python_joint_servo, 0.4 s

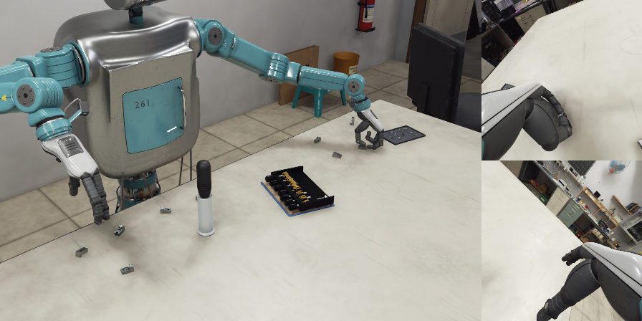R joints 106 81 -84 112 76 -70 34, 507 -397 268, 0 0 -100, 100 0 0, 96, tips 15 -12 123, 21 106 124, 4 106 125. L joints 17 58 7 59 64 -61 12, 441 640 1, -4 -34 -94, -77 -59 24, 0, tips 18 -37 105, 19 -58 107, 6 -44 65. Torso joints 256. Base. Camera 1331 -744 823, -65 59 -48, 67 74 0
right.servo_j([1.855, 1.408, -1.461, 1.963, 1.323, -1.221, 0.593])
right.gripper.move(0.096)
right.move_thumb(0.015, -0.012, 0.123)
right.move_index(0.021, 0.106, 0.124)
right.move_middle(0.004, 0.106, 0.125)
left.servo_j([0.300, 1.014, 0.120, 1.033, 1.118, -1.066, 0.205])
left.gripper.move(0.000)
left.move_thumb(0.018, -0.037, 0.105)
left.move_index(0.019, -0.058, 0.107)
left.move_middle(0.006, -0.044, 0.065)
torso.move(0.256)
base.move(0.000, 0.000, 0.000)

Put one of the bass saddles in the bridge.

right.servo_j([1.855, 1.408, -1.461, 1.962, 1.325, -1.222, 0.592])
left.servo_j([0.291, 1.021, 0.127, 1.048, 1.120, -1.075, 0.215])
left.move_thumb(0.018, -0.040, 0.104)
left.move_index(0.019, -0.054, 0.105)
left.move_middle(0.006, -0.045, 0.063)
